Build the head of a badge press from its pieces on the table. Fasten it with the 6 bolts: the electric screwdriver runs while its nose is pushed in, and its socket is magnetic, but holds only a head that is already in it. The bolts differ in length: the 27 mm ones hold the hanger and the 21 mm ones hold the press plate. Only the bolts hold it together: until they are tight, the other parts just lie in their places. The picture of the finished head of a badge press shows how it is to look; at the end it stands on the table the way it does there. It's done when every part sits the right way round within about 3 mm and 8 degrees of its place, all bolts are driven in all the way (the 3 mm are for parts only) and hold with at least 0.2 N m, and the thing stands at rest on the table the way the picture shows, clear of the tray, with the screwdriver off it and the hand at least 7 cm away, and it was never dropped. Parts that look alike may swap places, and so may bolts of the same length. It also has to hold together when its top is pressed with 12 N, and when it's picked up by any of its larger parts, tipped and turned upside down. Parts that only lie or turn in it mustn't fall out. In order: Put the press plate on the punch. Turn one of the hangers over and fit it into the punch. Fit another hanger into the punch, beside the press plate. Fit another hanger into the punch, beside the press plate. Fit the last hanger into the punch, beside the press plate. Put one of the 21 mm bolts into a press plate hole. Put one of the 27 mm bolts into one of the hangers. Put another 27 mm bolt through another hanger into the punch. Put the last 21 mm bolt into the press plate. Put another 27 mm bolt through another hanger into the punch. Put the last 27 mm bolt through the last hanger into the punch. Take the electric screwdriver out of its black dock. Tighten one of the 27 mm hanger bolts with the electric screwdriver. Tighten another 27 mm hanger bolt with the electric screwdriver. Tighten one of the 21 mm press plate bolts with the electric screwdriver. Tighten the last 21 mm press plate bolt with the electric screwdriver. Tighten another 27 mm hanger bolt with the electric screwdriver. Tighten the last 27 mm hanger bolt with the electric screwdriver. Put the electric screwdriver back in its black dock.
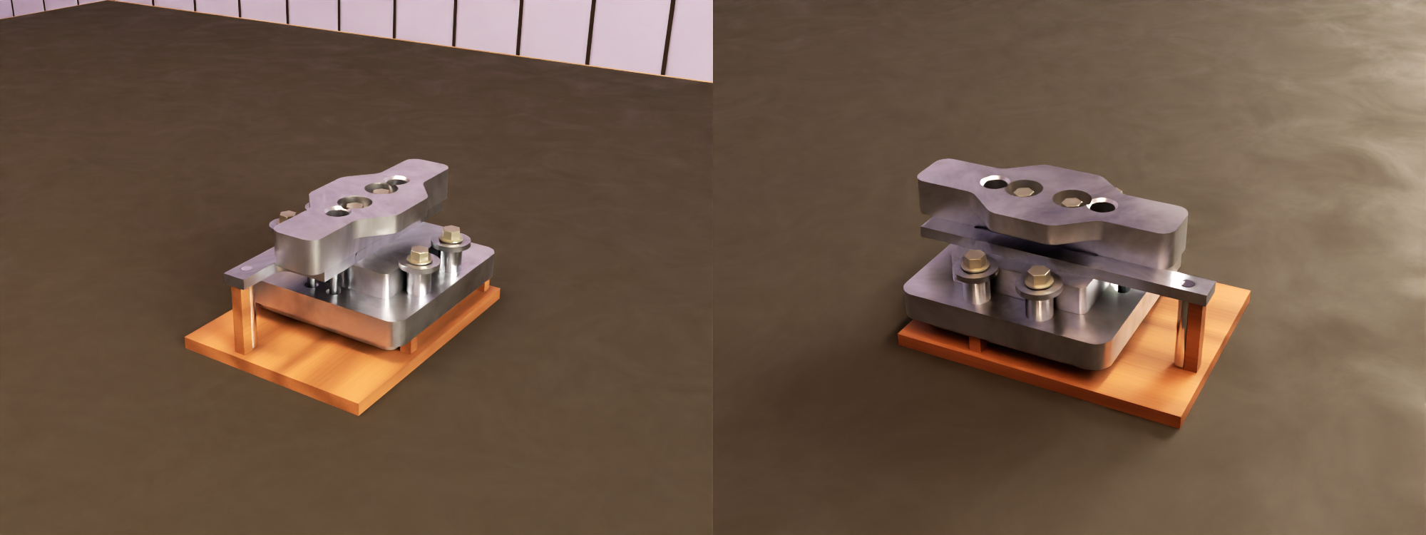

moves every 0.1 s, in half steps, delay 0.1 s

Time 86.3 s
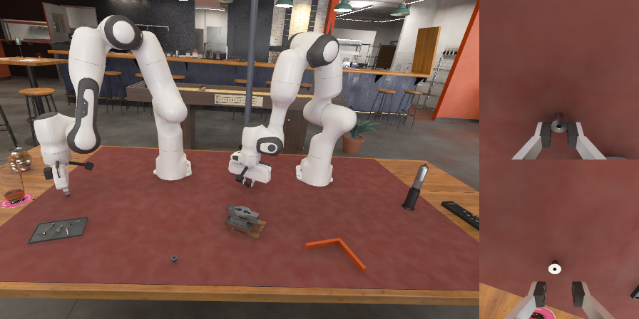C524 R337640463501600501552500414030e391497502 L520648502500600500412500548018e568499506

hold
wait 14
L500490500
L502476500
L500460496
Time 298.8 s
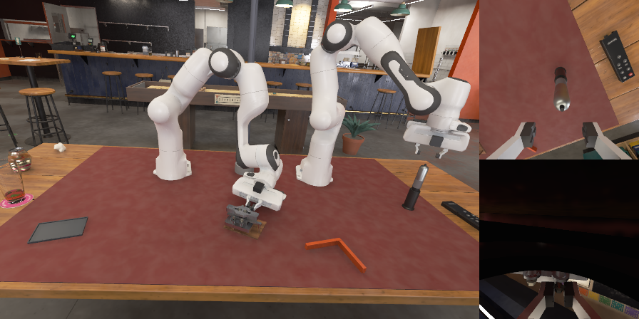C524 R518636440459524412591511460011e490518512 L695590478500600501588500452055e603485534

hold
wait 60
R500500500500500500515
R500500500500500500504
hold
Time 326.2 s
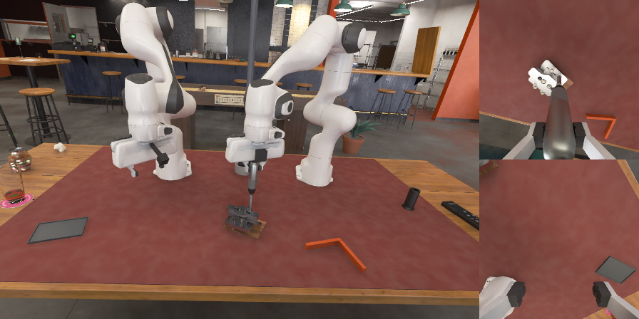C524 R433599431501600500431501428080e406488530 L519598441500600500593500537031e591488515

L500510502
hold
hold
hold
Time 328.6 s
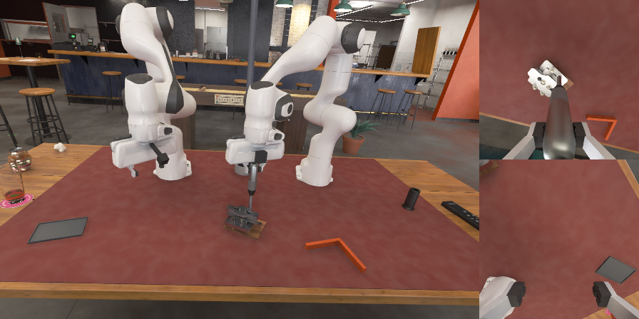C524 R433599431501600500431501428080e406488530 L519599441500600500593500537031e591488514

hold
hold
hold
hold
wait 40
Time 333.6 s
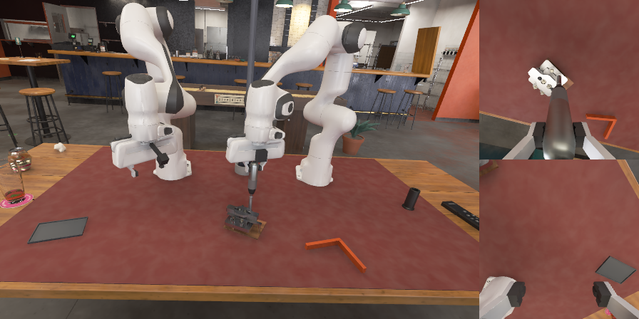C524 R433599431501600500431501428080e406488530 L519598441500600500593500537031e592488515

L496460504
L483466509
L467482515
L466500517
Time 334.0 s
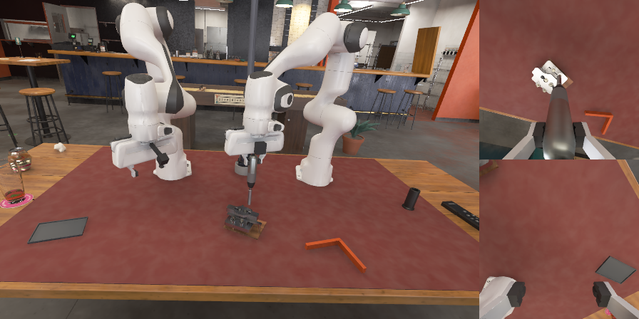C524 R433599431501600500431501428080e406488530 L517592442501600500593500537031e594487517

L477510510
L490512501
hold
hold
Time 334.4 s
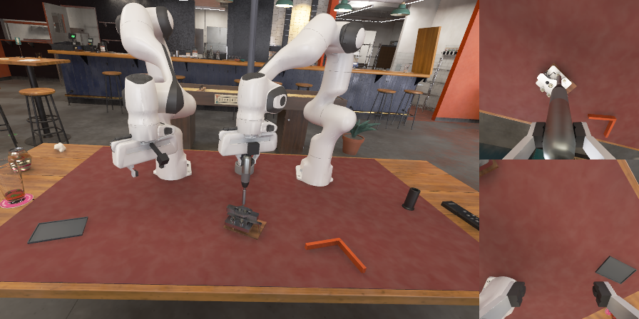C524 R433599431501600500431501428080e406488530 L512594444501600500593499537031e591488516

hold
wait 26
L498500500
L496504500
L496506500
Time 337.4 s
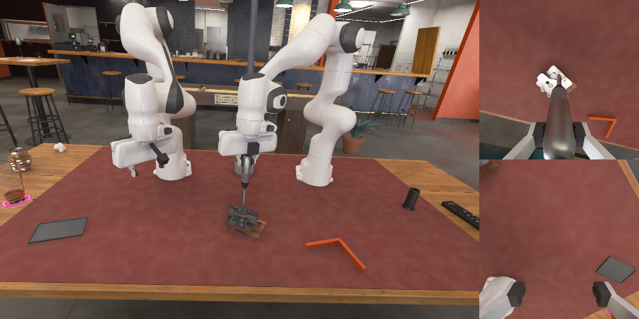C524 R433599431501600500431501428080e406488530 L512594444500600500593500537031e591488516

L498506500
L498504500
L500504500
L500504500
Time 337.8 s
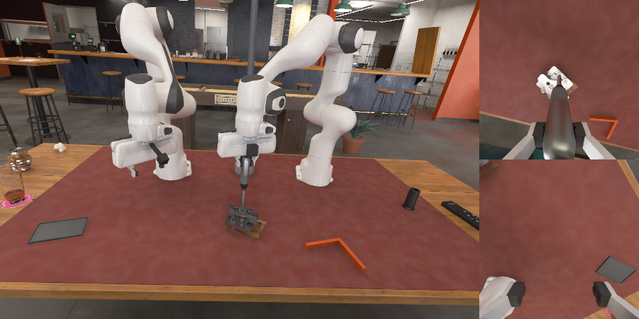C524 R433599431501600500431501428080e406488530 L512596444501600500593500537031e590488515

L502506500
L500508500
L500508502
L500508502
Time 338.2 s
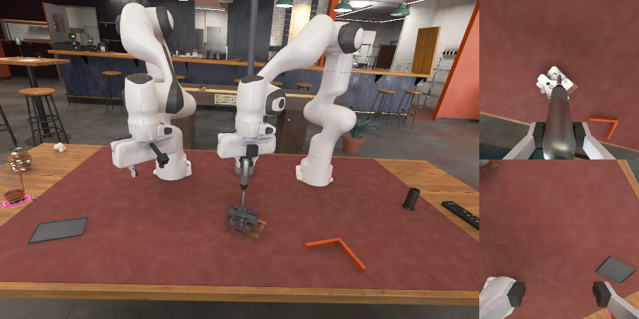C524 R433599431501600500431501428080e406488530 L512596444501600500593499537031e589488515

hold
hold
hold
hold
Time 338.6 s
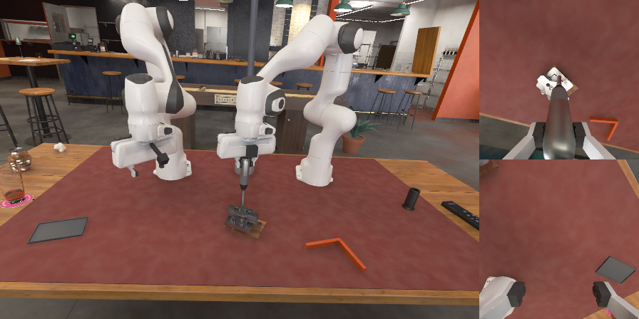C524 R433599431501600500431501428080e406488530 L512596445502600502593497537031e589489514

hold
hold
hold
hold
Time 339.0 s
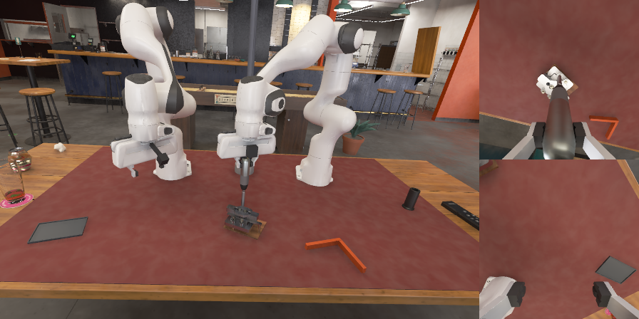C524 R433599431501600500431501428080e406488530 L512597444501600500593499537031e589489514

L500500502
hold
L498502502
L498502500
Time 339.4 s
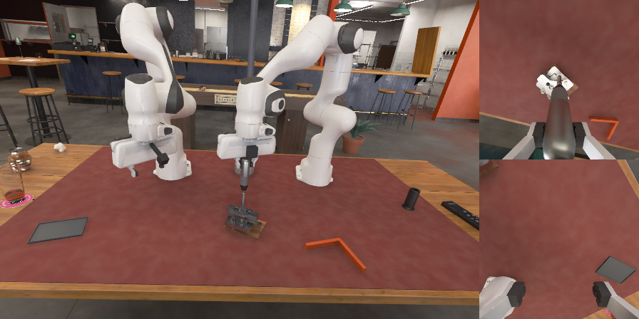C524 R433599431501600500431501428080e406488530 L512597444501600499593500537031e589488515

L498502498
L502502496
L504502496
L504502498
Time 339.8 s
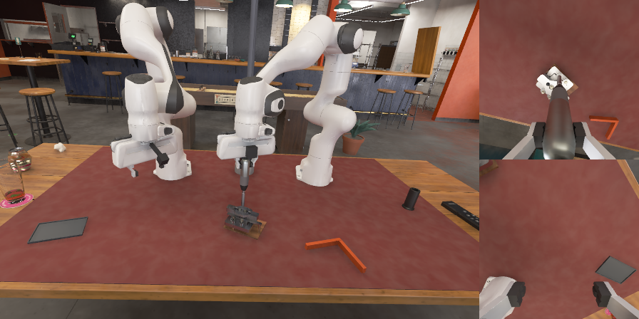C524 R433599431501600500431501428080e406488530 L512597444501600500593499537031e589489514

L504502502
hold
L502502504
L500502502
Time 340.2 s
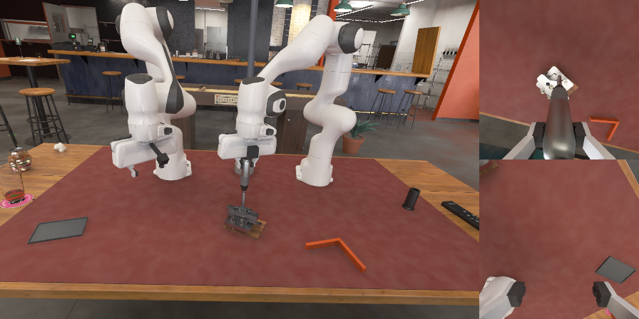C524 R433599431501600500431501428080e406488530 L512597444500600500593500537031e589488515

hold
hold
L500502498
hold
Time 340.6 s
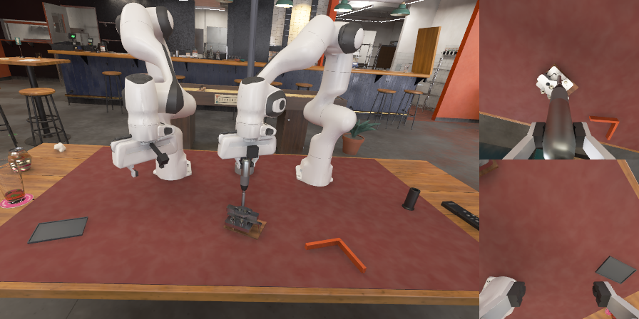C524 R433599431501600500431501428080e406488530 L512597444500600499593500537031e589488515

hold
hold
hold
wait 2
L500504500
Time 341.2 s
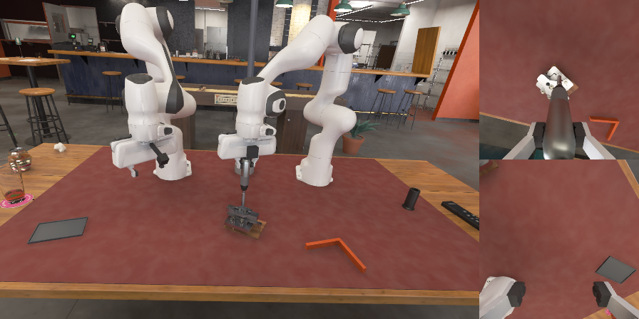C524 R433599431501600500431501428080e406488530 L512597444500600500593500537031e589488515

L500506502
L500506502
L500506502
hold
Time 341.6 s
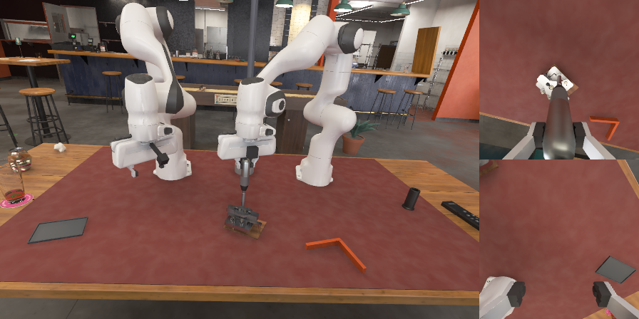C524 R433599431501600500431501428080e406488530 L512597444500600500593500537031e589488514

L500508500
hold
L502506500
L504506500
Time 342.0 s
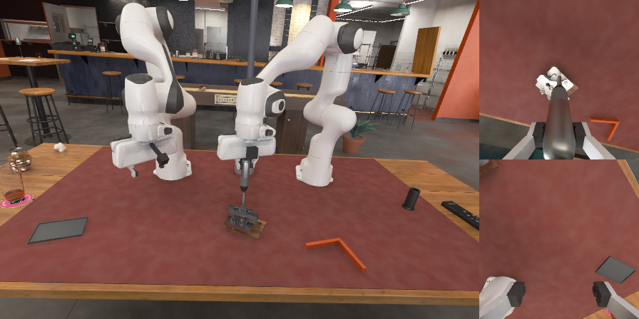C524 R433599431501600500431501428080e406488530 L512598444501600500593500537031e589489514

hold
L502506502
L500508504
L498508502
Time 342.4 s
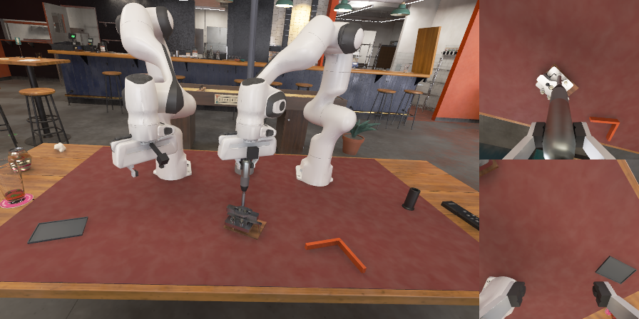C524 R433599431501600500431501428080e406488530 L512598444500600499593500537031e589488514

hold
L500506498
hold
L502508500
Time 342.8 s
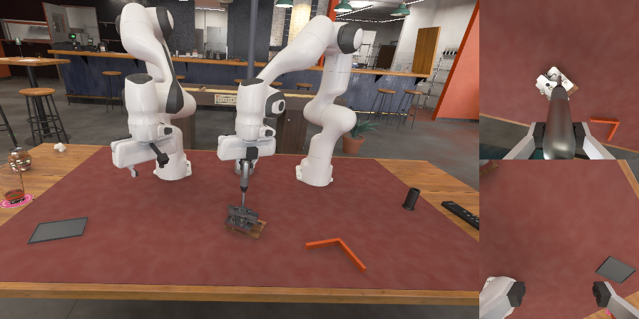C524 R433599431501600500431501428080e406488530 L512598444501600500593500537031e589489514

hold
hold
hold
hold
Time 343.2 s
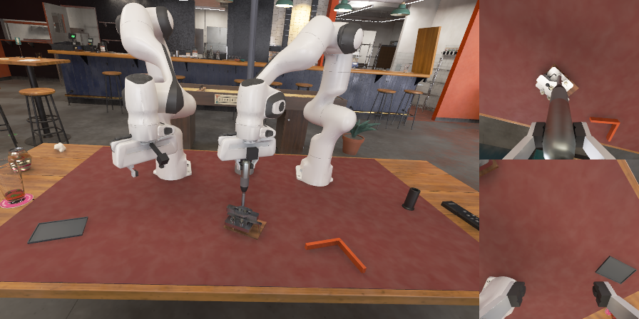C524 R433599431501600500431501428080e406488530 L512598444500600500593500537031e589489514

L500508500
hold
hold
L500508502
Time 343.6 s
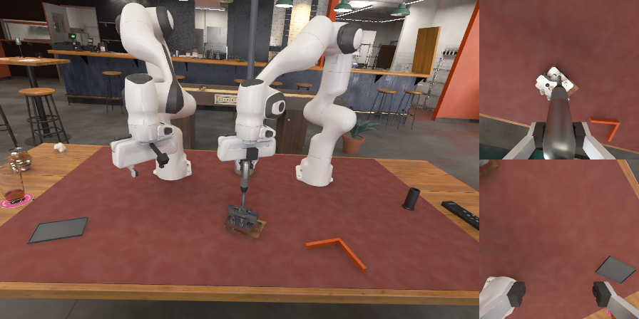C524 R433599431501600500431501428080e406488530 L512598444500600500593500537031e588489514

hold
hold
L500508500
hold
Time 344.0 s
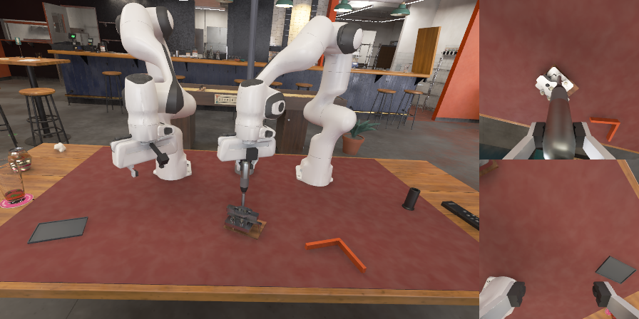C524 R433599431501600500431501428080e406488530 L512599444501600500593499537031e588489514

L502508500
L502508500
hold
L500508500
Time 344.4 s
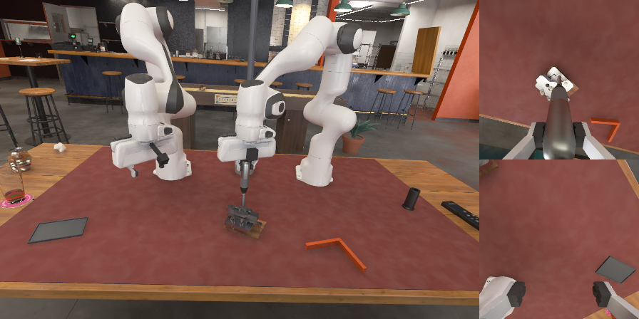C524 R433599431501600500431501428080e406488530 L512599444500600500593500537031e588489514

hold
L500508500
L500508502
L500510502
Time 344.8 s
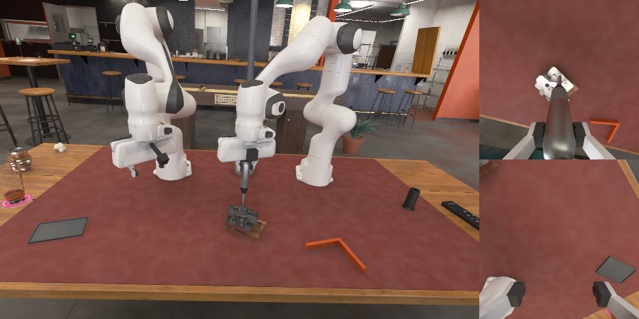C524 R433599431501600500431501428080e406488530 L512599444501600500593499537031e588489514

hold
hold
L500510500
hold
hold
